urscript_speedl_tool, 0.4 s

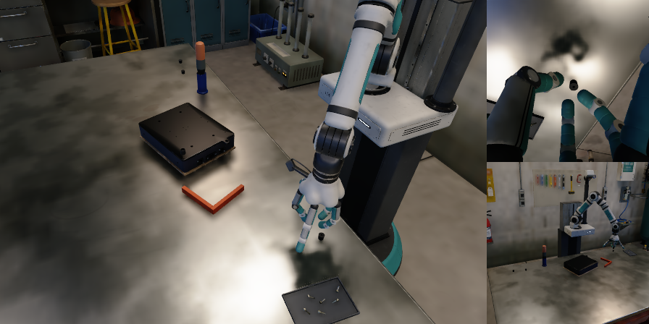R 199 703 604, -1 100 0, 99 1 -16, 28, tips 0 -22 147, 112 -36 129, 12 17 147, -13 18 147, -109 -35 132. Base. Camera 773, 2 65 76, 100 -2 0

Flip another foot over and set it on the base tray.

speedl(in_tool([-0.046, 0.089, 0.013, 0.00, 0.00, -0.15]), a=5)
rq_move(211)
set_thumb([0.000, 0.000, 0.000])
set_index([0.000, 0.000, 0.000])
set_middle([0.000, 0.000, 0.000])
set_ring([0.000, 0.000, 0.000])
set_little([0.000, 0.000, 0.000])
set_base([0.000, 0.000, 0.000])
